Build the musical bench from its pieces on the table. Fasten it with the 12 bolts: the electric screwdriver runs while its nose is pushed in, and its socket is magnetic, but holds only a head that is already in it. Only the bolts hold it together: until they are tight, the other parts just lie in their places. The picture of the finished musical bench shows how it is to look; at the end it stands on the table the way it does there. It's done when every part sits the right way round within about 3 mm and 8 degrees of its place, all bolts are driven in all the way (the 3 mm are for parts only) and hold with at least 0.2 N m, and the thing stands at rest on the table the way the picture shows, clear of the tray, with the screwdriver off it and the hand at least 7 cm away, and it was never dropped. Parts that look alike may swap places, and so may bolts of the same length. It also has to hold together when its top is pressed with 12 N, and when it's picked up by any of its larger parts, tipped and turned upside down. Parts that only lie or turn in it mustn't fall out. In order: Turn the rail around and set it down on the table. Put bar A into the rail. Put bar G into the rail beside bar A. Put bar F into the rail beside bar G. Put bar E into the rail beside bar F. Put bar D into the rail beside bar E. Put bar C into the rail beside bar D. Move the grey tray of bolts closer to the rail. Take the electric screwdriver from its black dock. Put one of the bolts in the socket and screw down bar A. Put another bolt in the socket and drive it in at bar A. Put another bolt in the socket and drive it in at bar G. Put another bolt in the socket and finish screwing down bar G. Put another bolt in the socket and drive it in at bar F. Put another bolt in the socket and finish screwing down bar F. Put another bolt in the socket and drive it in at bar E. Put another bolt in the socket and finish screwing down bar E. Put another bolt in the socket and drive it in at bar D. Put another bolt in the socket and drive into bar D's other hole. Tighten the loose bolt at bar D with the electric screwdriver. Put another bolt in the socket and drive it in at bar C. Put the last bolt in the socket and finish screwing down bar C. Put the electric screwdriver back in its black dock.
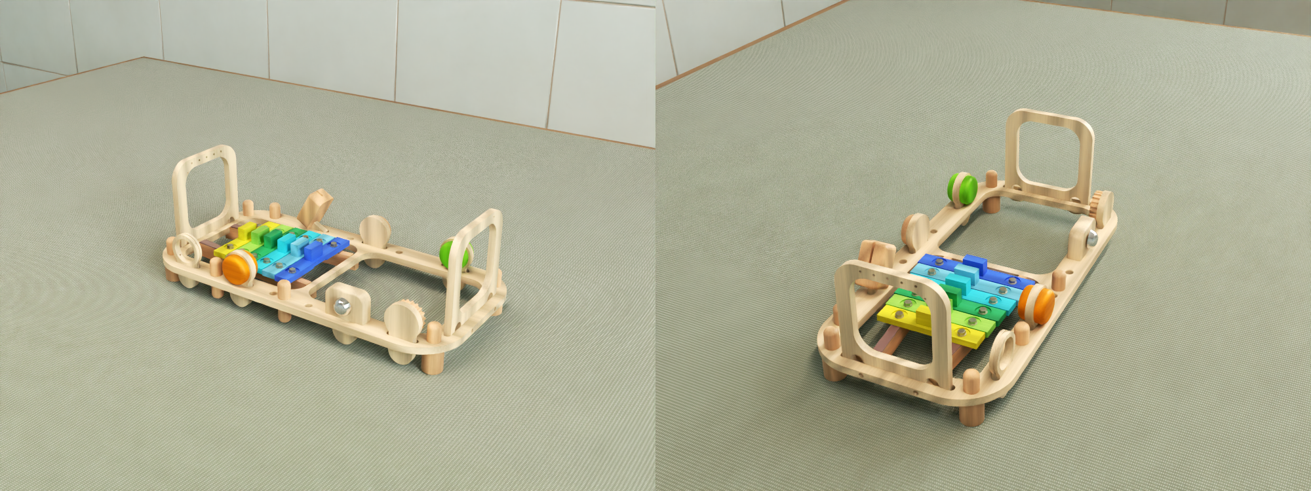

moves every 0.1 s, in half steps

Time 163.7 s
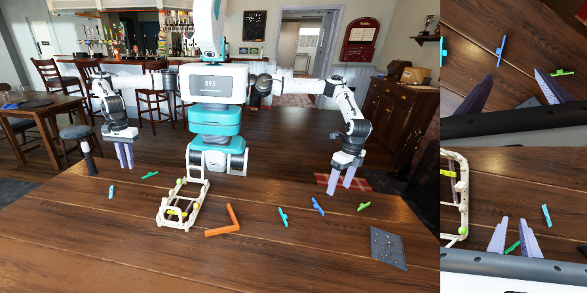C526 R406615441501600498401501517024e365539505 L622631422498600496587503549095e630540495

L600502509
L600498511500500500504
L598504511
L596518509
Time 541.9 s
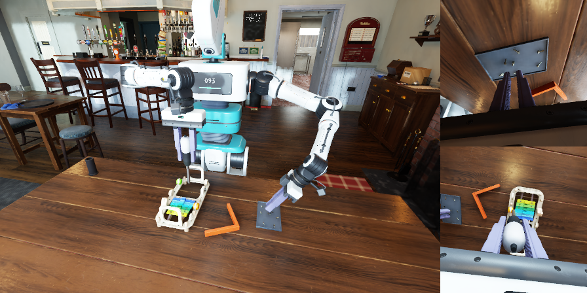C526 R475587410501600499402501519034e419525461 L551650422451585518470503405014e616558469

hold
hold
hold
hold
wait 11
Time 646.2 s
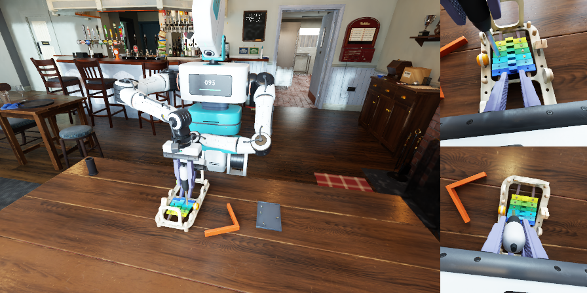C526 R470620418500600499402501519034e410541463 L467650432490578439402502519025e546593454

L500504500
L500504500
hold
R498498500
hold
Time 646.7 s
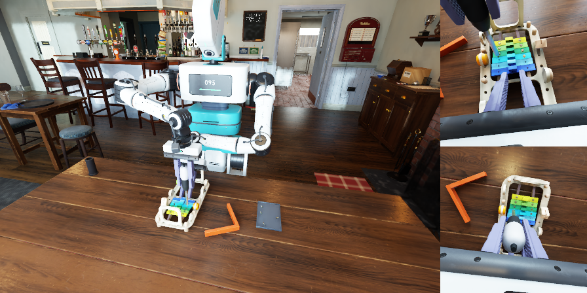C526 R470620419500600499402501519034e410541463 L467651432490578438402502519025e546593454

hold
hold
hold
hold
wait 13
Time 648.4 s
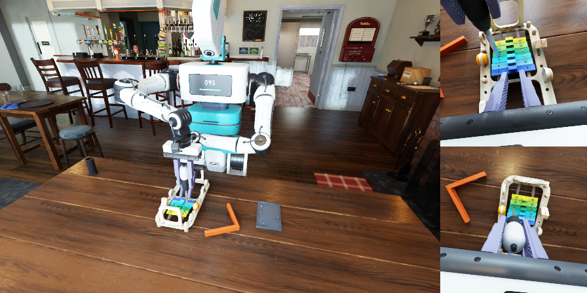C526 R470620419500600499402501519034e409541463 L467651432490578438402502519025e546593454

hold
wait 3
R501500504
R503500509
R503502507
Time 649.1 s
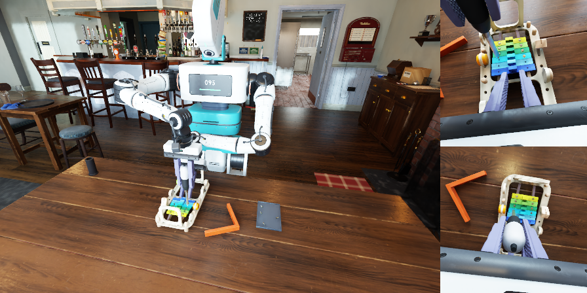C526 R470620420500600499402501519034e409541463 L467651432490578438402502519025e546593454

R502502502
R502504500
hold
R500502500
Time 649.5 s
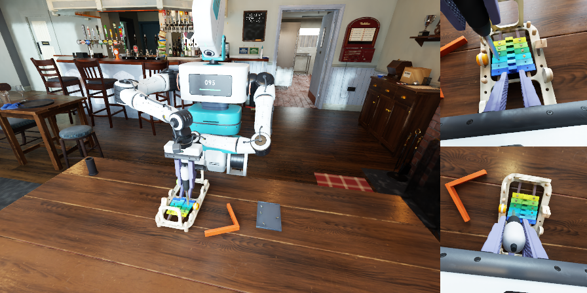C526 R471621420500600499402501519034e409542463 L467651432490578438402502519025e546593454

hold
R500502500
R500502500
hold
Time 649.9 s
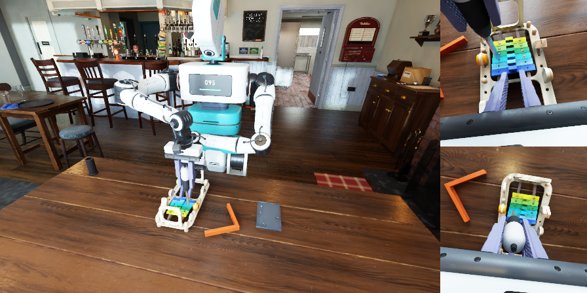C526 R471622420500600499402501519034e409542463 L467651432490578438402502519025e546593454

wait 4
R500500500
hold
R500502500
R500502500
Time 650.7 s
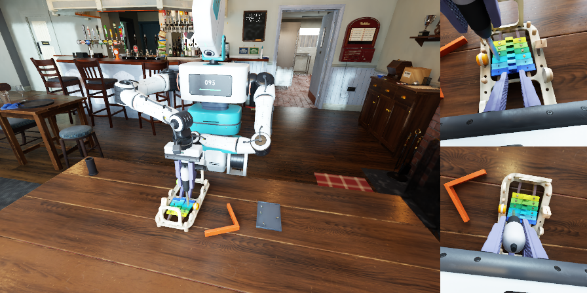C526 R471623420500600499402501519034e409542463 L467651432490578438402502519025e546593454

R500502500
R500502500
R500504500
R500504500
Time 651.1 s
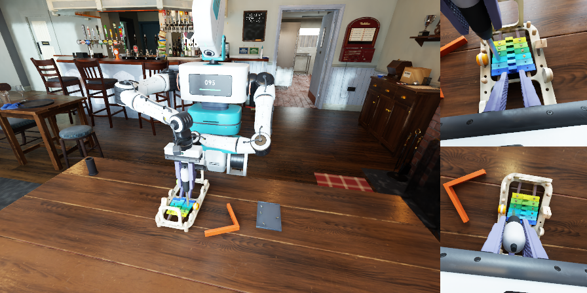C526 R470623420500600498402500519034e409543463 L467651432490578438402502519025e546593454

R500504500
R500506500
R498508500500500498500
R498508500
R500508500
